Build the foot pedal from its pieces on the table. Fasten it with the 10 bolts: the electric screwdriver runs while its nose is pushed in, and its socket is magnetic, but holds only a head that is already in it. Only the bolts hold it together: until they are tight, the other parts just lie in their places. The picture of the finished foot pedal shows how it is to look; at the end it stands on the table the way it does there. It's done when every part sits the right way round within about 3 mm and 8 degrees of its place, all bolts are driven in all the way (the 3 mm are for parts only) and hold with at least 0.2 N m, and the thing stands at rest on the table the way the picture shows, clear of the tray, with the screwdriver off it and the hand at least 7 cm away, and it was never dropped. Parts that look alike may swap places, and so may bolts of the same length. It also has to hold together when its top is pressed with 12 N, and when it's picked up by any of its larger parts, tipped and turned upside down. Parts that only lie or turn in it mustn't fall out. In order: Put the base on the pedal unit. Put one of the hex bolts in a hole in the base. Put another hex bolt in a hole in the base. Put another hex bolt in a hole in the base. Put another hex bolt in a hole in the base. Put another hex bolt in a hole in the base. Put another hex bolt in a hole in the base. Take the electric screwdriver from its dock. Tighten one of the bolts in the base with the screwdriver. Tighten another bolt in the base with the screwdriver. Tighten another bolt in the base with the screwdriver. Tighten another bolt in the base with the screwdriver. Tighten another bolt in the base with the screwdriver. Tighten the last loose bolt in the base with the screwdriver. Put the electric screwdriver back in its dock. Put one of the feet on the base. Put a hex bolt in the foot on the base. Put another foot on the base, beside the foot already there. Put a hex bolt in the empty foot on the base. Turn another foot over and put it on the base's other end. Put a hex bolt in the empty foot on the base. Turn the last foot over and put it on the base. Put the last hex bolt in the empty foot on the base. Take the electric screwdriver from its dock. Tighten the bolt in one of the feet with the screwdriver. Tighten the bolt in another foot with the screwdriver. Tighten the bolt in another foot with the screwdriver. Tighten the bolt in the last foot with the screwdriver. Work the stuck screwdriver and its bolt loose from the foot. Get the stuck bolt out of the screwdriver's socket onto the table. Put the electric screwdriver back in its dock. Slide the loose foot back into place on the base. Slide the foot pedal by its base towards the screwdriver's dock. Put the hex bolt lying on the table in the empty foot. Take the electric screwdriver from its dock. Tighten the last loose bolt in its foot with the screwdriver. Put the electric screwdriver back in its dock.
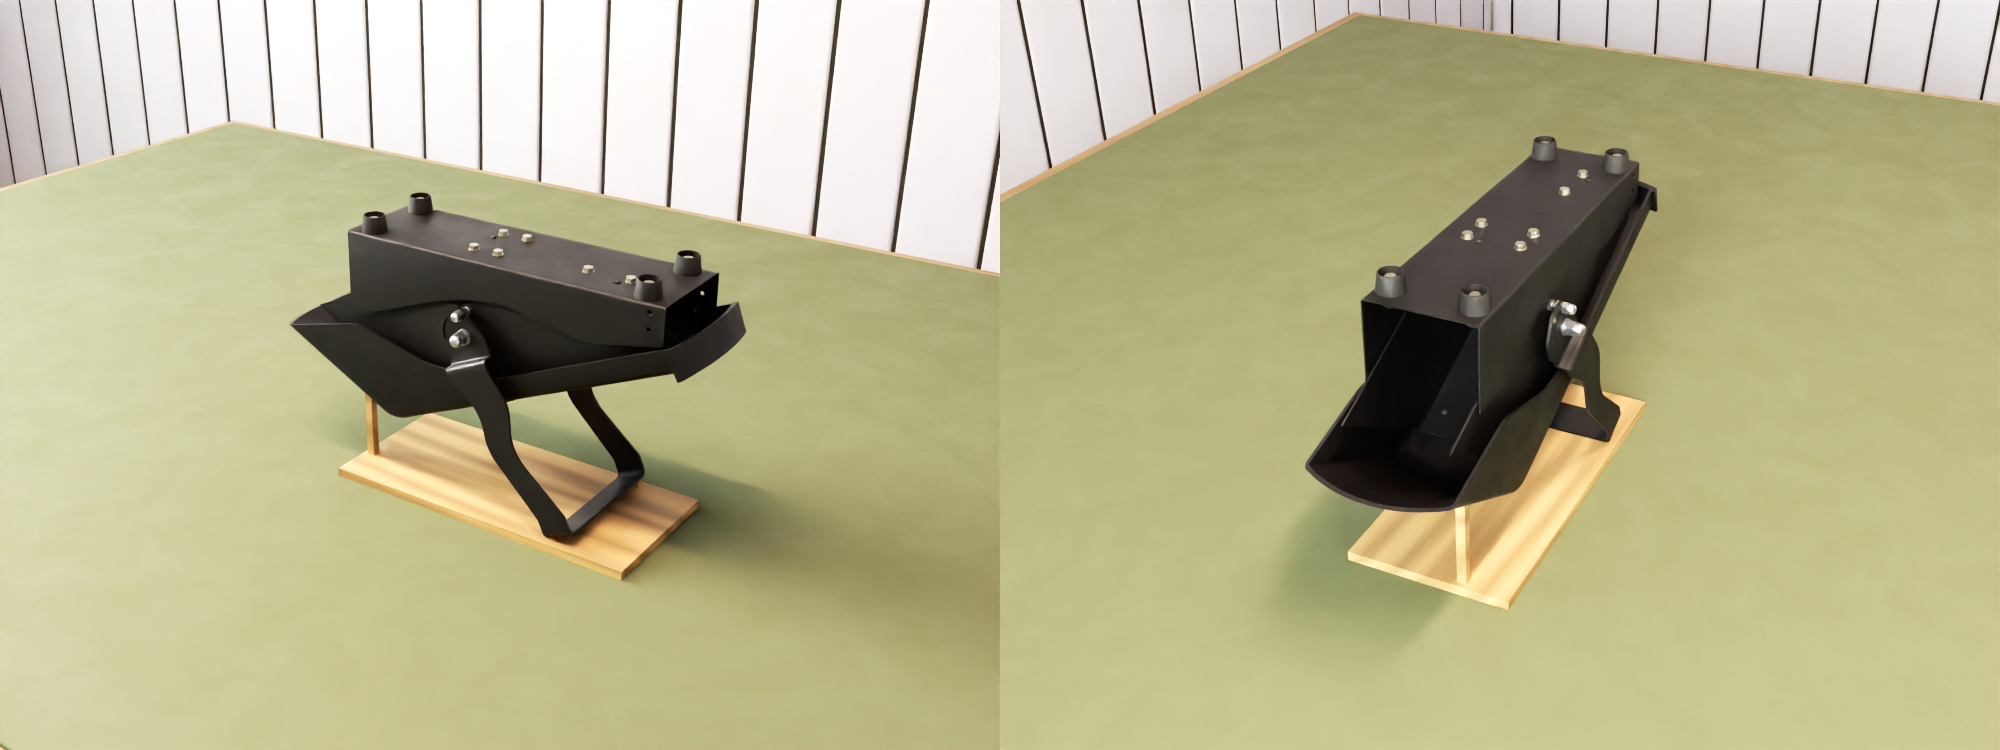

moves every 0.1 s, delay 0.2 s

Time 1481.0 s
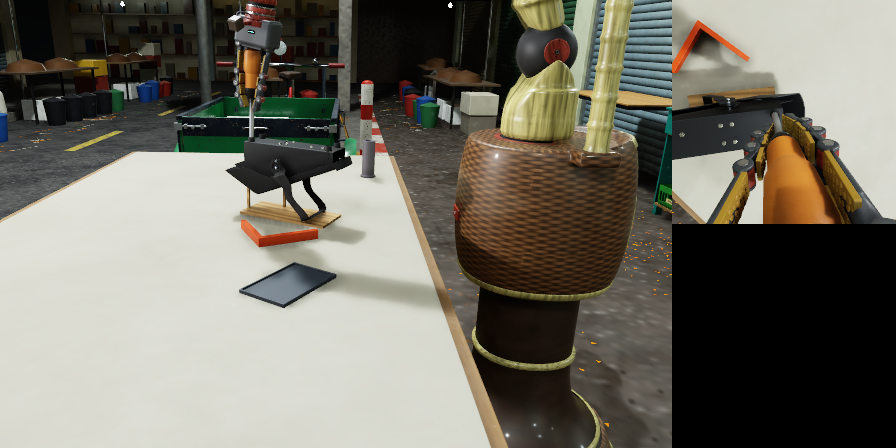C518 R453533570484598510413481545027e555413568

hold
hold
hold
hold
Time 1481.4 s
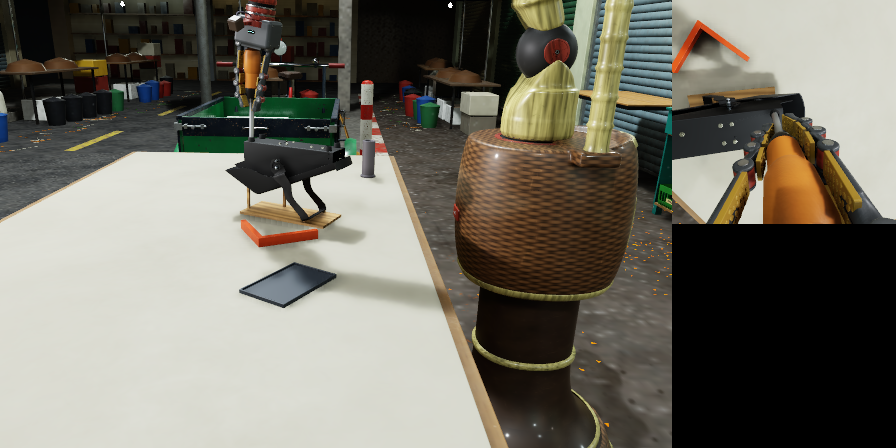C518 R453533570484598510413481545027e555413568

hold
hold
hold
hold
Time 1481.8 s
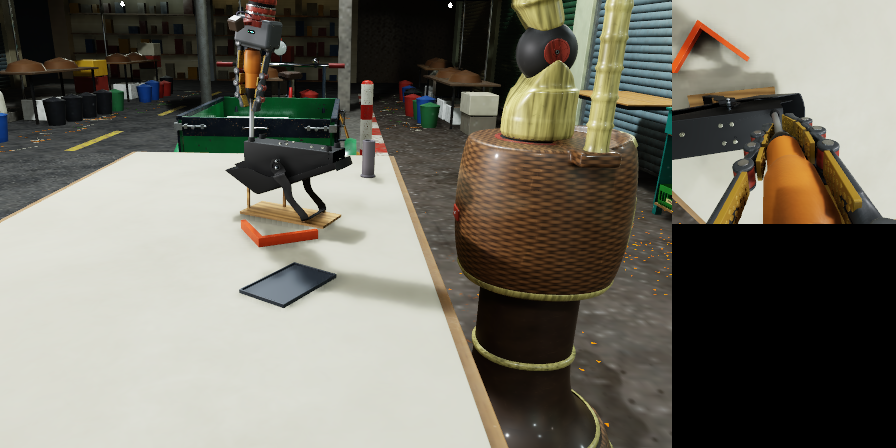C518 R453533570484598510413481545027e555413568

hold
hold
hold
hold
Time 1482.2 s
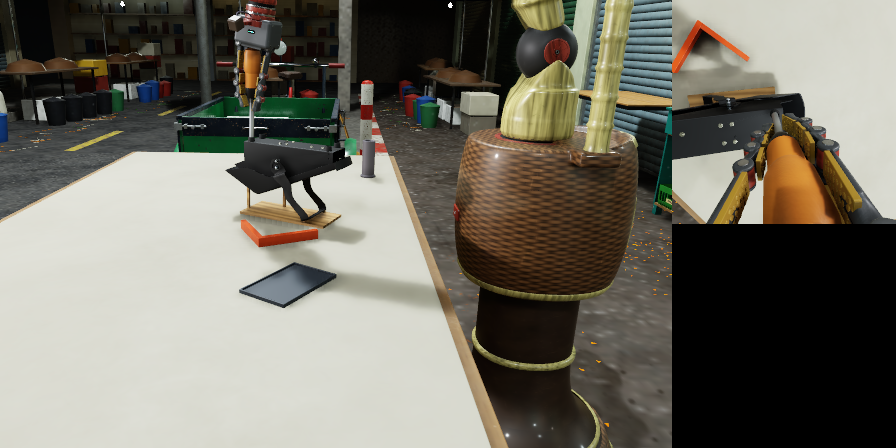C518 R453533570484598510413481545027e555413568

hold
R501504503505501508500
R502505503504501506500
R503505502504500505500
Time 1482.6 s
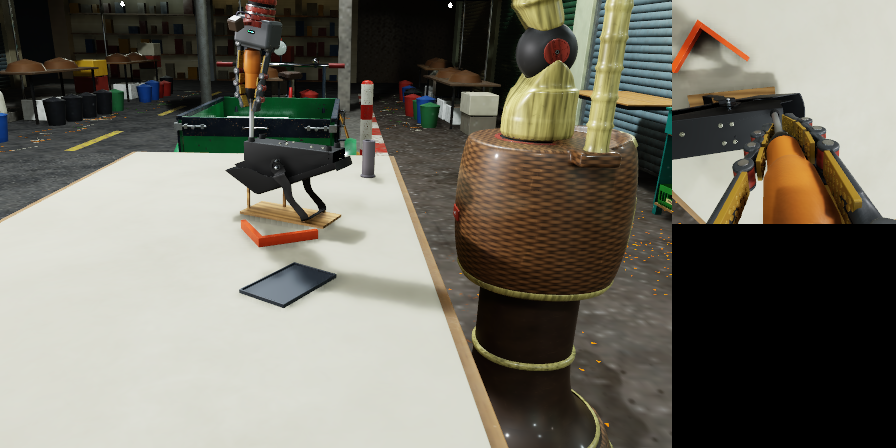C518 R453533570484598510413481545027e555413568

R504505502503500504500
R505505501503500503500
hold
hold
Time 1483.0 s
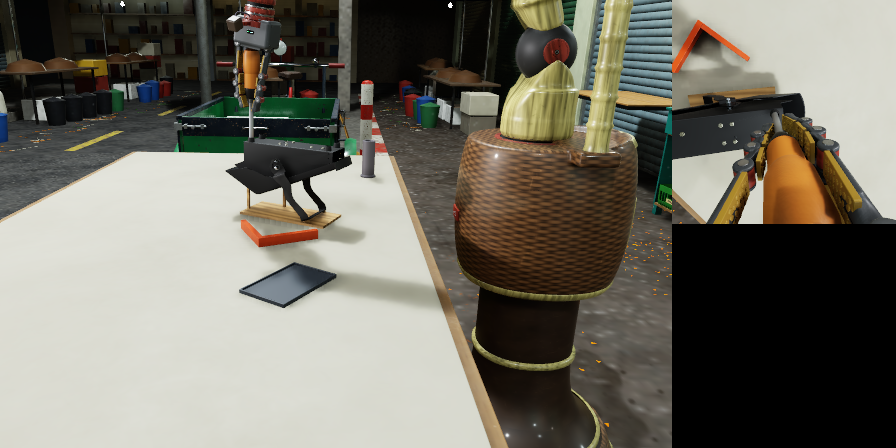C518 R452533570485598510412482545027e555413568

hold
hold
hold
hold
